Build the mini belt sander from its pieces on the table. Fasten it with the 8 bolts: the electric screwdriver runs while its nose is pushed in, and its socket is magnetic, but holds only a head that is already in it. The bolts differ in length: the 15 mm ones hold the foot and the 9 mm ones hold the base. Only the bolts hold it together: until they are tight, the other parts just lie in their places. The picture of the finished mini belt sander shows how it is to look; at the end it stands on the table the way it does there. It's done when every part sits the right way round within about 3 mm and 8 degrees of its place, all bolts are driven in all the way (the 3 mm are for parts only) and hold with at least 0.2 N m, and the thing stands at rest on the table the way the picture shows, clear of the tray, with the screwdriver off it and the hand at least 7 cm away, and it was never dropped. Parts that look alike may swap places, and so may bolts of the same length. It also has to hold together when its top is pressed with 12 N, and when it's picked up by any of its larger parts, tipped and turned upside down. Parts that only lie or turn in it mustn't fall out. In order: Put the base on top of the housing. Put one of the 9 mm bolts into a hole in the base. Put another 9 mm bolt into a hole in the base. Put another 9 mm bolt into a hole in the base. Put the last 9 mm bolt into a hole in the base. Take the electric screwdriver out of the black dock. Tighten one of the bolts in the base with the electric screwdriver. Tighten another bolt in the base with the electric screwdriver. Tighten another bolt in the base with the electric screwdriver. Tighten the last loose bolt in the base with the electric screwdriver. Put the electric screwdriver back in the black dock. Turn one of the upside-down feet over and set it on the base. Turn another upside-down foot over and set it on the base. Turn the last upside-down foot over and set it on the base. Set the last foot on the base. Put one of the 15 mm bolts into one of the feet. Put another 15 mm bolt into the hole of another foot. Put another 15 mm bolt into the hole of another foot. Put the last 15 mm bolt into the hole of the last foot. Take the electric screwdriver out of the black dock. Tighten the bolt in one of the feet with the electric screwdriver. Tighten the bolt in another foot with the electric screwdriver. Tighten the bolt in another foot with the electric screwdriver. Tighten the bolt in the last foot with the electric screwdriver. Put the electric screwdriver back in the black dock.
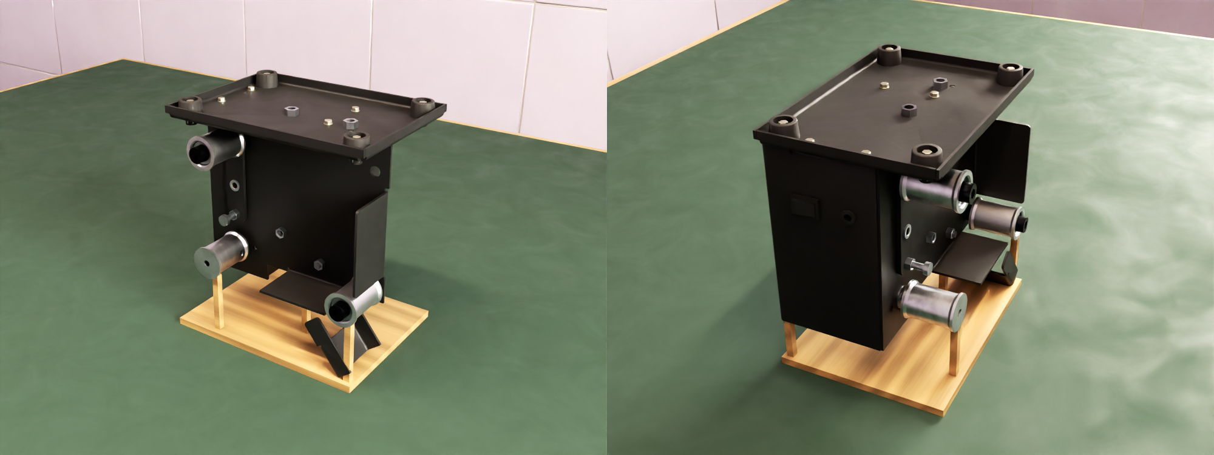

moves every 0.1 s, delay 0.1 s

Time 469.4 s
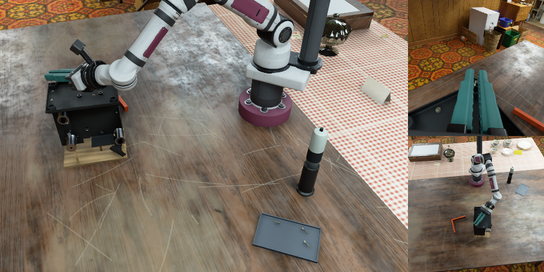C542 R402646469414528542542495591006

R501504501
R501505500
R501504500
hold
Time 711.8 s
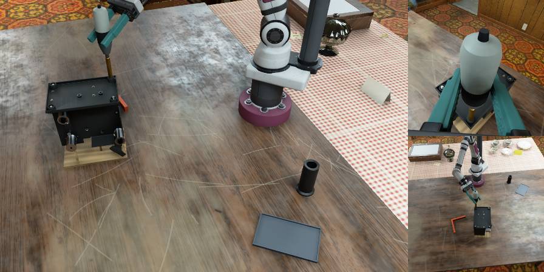C542 R436624472450547427417499556037

R501489497
R501489489
R503492478
R506495468
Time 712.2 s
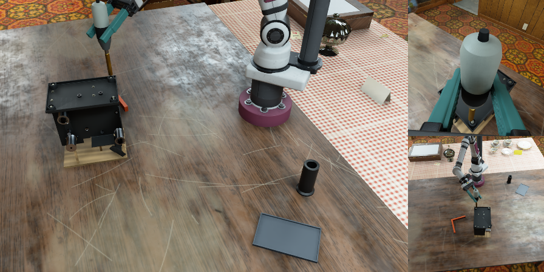C542 R437619470450547427418500557037

R509496461
R510496461
R508497466
R505500475
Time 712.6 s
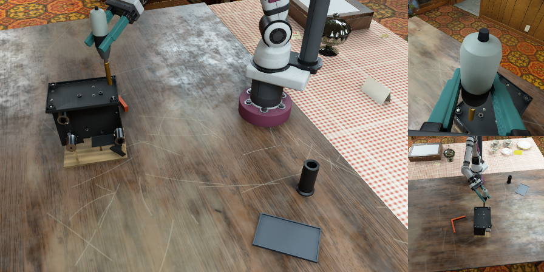C542 R439618454450547427418500557037

R504503485
R503504493
R501502497
hold
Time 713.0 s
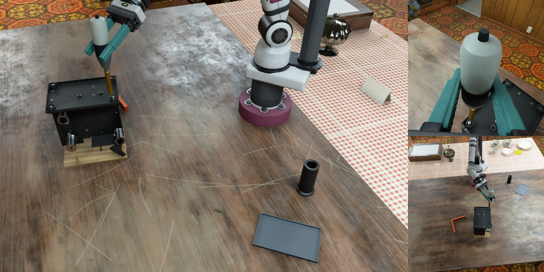C542 R441619447450547427418500557037

hold
hold
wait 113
R502500501
R504501503
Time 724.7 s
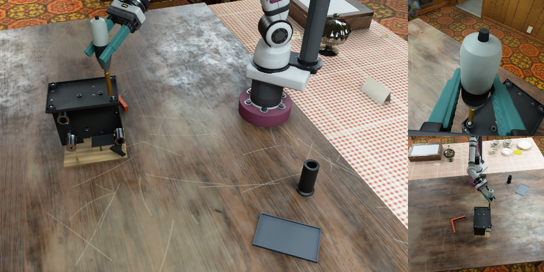C542 R441619447450547427417500556037

R504502504
R501503502
R500503500
R500503500
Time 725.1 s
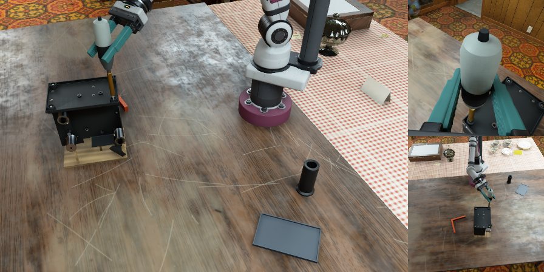C542 R442620448450547427417500556037

R500503500
R500503500
R500502500
R500501501
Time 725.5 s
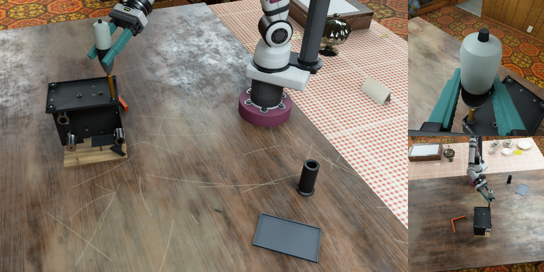C542 R442622448450546427417500557037

R500502501
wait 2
R500502500
hold
R500502501
R499502500
